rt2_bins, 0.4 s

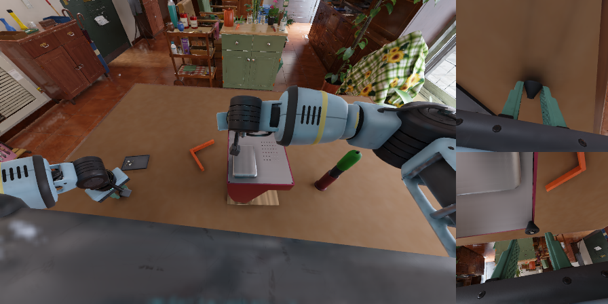R 562 37 242, 67 18 -72, -26 97 0, 42. L 351 460 25, 10 20 -98, -87 50 1, 28. Base. Camera 156 8 606, 60 6 -79, 11 -99 0

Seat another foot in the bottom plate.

0 128 128 128 128 128 128 157 131 131 128 41 175 118 195 128 128 128
